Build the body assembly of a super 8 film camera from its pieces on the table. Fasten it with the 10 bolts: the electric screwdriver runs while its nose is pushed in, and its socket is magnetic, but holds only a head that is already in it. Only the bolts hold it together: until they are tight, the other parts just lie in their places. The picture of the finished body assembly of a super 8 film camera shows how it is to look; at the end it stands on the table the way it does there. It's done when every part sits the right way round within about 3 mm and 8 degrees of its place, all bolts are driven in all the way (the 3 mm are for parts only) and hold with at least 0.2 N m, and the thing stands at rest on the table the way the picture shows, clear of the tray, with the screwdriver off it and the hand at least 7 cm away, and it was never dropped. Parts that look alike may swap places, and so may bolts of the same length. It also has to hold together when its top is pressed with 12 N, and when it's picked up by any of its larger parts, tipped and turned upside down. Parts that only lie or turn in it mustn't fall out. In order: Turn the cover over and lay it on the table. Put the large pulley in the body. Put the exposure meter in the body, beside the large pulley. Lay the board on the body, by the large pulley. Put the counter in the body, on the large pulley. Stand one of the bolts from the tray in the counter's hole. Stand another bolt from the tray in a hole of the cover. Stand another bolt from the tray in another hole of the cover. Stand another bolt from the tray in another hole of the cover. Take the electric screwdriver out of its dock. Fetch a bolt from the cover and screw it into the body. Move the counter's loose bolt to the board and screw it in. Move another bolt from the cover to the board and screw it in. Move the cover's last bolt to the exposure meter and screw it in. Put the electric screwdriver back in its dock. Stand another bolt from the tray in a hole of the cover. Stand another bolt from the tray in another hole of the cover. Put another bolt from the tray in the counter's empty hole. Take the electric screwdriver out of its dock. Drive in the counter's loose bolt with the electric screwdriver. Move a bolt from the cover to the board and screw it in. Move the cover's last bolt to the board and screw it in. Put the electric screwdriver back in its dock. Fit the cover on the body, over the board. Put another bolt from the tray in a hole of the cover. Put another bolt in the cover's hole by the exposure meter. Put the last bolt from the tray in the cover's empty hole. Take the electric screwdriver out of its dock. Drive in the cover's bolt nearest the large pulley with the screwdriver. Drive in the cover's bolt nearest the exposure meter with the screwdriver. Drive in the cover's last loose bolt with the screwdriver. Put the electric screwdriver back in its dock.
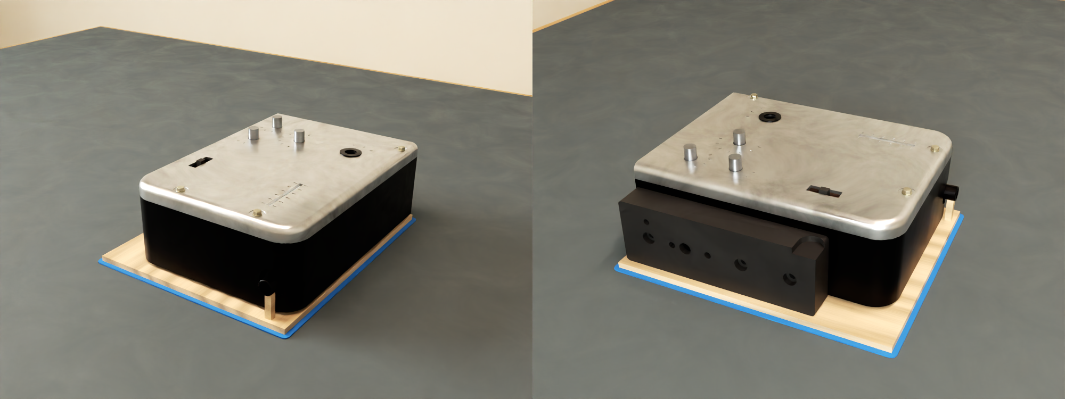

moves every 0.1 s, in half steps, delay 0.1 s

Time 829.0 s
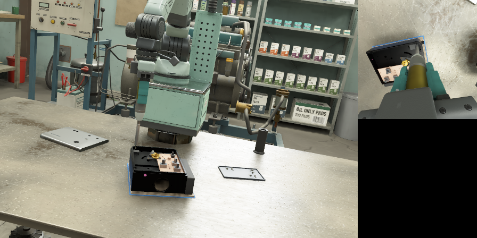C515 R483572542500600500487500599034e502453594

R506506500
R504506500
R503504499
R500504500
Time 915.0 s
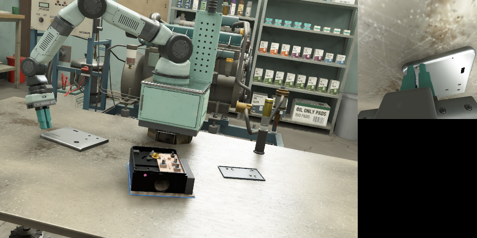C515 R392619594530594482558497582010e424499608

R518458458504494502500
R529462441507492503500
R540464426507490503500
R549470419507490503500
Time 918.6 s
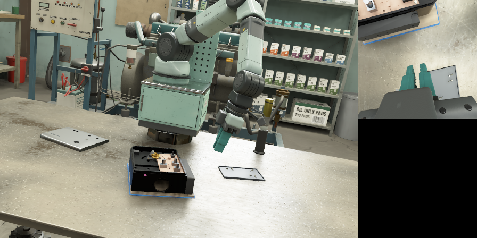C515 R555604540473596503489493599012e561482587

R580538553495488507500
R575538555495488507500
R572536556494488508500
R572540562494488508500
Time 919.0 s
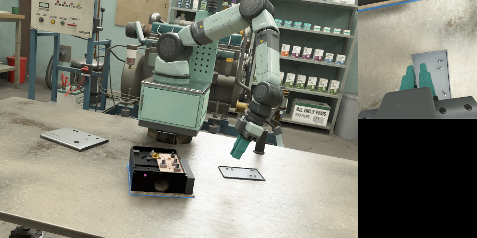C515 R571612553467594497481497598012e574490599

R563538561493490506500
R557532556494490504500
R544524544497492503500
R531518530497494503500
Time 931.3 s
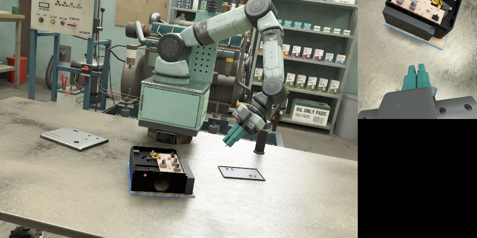C515 R550595539444582485439472574006e572485600

R409490469524500488500
R404496471524500488500
R401498472525500487500
R403498477523498486500
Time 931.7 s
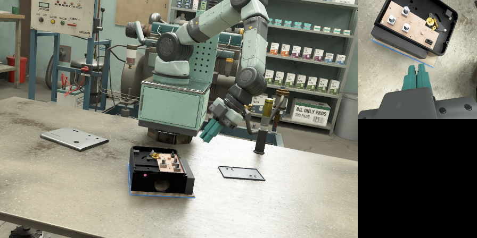C515 R530593533451587500436464568006e555480584

R399498482522498483500
R397500492520500482500
R395500497520500482500
R393500503520500482500
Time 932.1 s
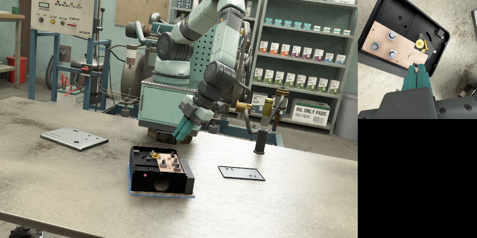C515 R505593530464592517430462561006e534477572

R396500506519498480500
R400502512517498479500
R397502518516500478500
R403504520514500478500
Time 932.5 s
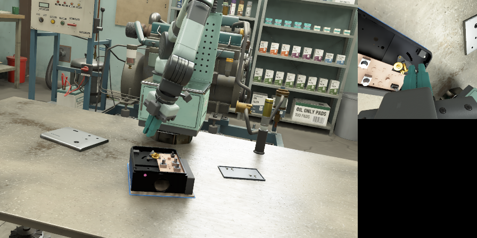C515 R486593531476593528425464556006e512477566

R402506522514500478500
R402512528514500478500
R408520533512498477500
R415528538509498478500
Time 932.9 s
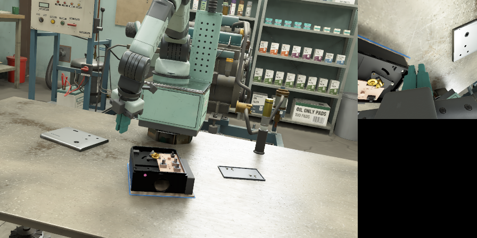C515 R465595537492593537419472552006e491481564

R417536543507500477500
R422544548506500476500
R425546549506500476500
R426546554506498476500
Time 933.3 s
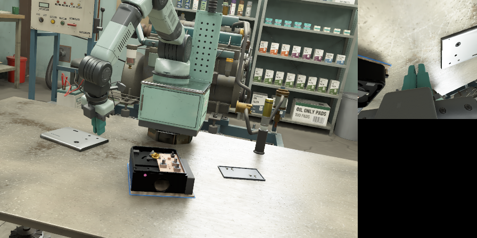C515 R445605548510590543415486550006e471490565

R428546554503498477500
R435546551502500479500
R441546547501500481500
R459542535501500487500
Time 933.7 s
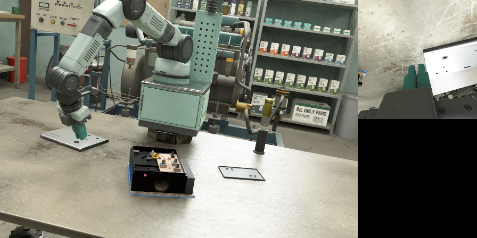C515 R432613557523586545413498550006e454501569

R472538525501500492500
R486528512
R494516504
hold
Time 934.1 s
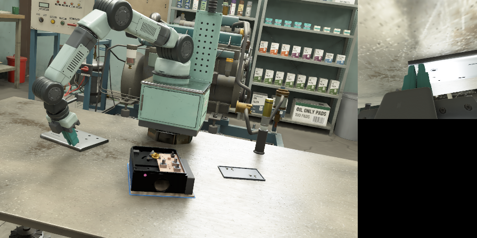C515 R427621562528585545413502549006e449507570

R500502500
hold
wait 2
R500500500501500498500
hold
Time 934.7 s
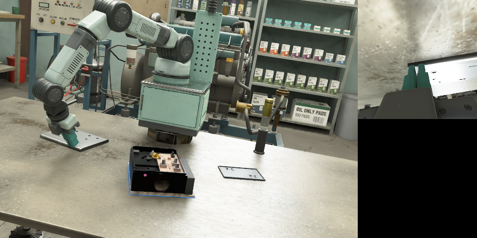C515 R427621562528585545413502549006e449508570

hold
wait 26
R501502503
R504504506
R504506506
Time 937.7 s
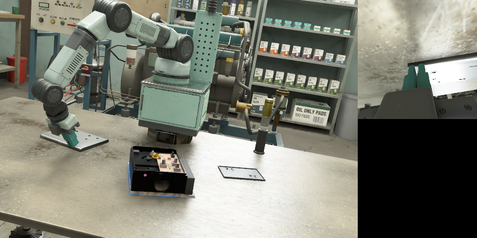C515 R427621562528584545413502549006e449508570

R504506506
R504506506
R502506505
hold
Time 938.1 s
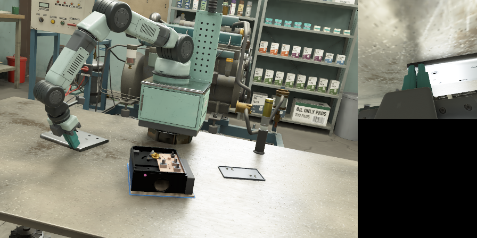C515 R428623564528585545413502549006e449508570

R499506502
R499506502
R500506500
R500506500
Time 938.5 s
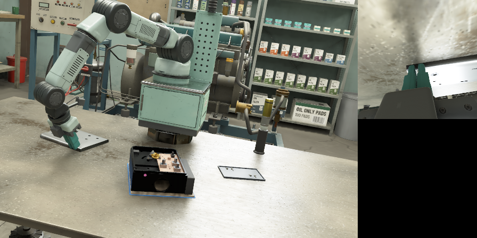C515 R428624564528585545413502549006e448509570

R502506501
hold
hold
hold
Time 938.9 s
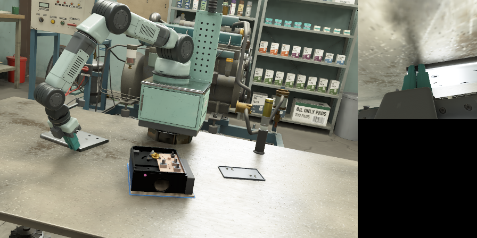C515 R428624564528585545413502549006e448509570

hold
hold
hold
hold
R500500500500500500515
R500500500500500500504
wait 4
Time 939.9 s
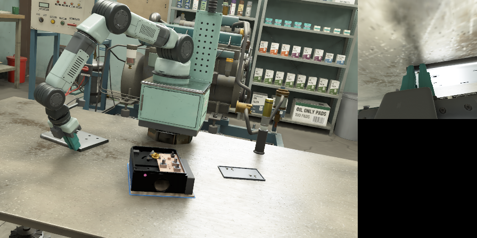C515 R428624564528585545413502549010e448509570

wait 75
R498496499
R499490497
R500476496
R503462493497498501500
R511444489497496503500
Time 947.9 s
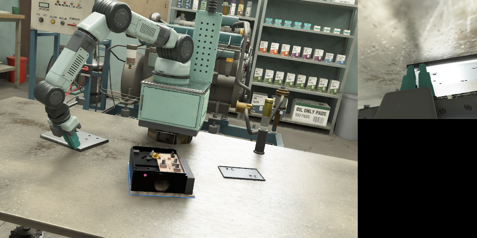C515 R428621563528585545413502549010e450505570

R522434483494496504503
R535428473491494505500
R545426465491492507500
R556432460488490508495
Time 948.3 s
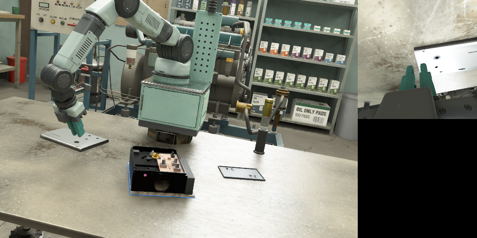C515 R434606559523588541411502545013e458490572

R566440456485488509494
R575452449484488508500
R580468442481486509495
R584484444479486509500
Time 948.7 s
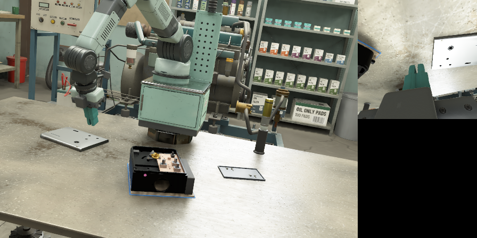C515 R448595549513594533407500537000e472477574

R588496446479486509500
R585508447479486509500
R588516446478484506500
R589522448479486504500
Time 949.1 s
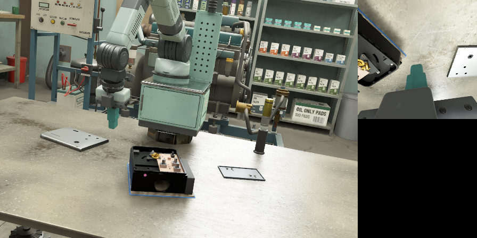C515 R467595537504598518404499527000e484472573

R586528449477486503500
R574536457481488503500
R558540466484490502500
R538540477488494502500
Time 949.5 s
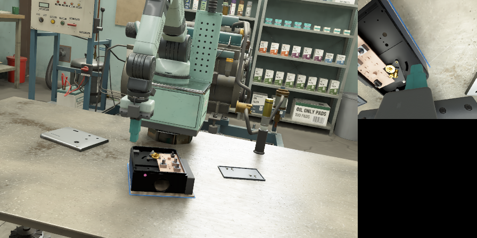C515 R484602527500600504402500517000e493475568

R522536488
R510526496498498499500
R501516503498500499500
hold
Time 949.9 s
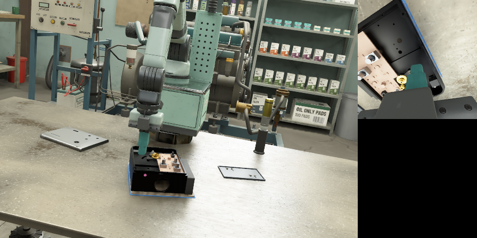C515 R489609525500600500401500515000e494479565

hold
R500500500
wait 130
R500502500
R500506500
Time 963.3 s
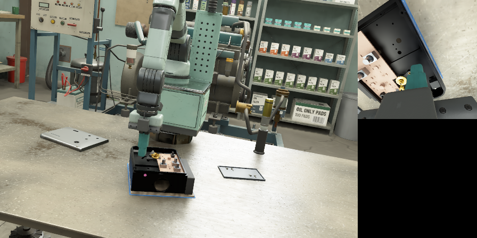C515 R489609525500600500401500515000e494479565

R500508500
R500510500
R500512500
R500512500
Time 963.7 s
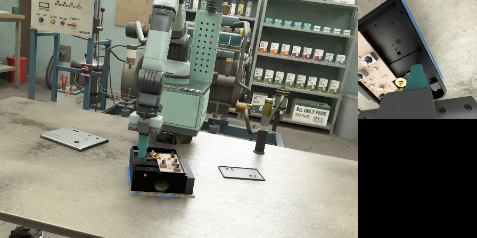C515 R489611525500600500401500515000e494481564

R500510500
R500508500
R502504501
R502504501
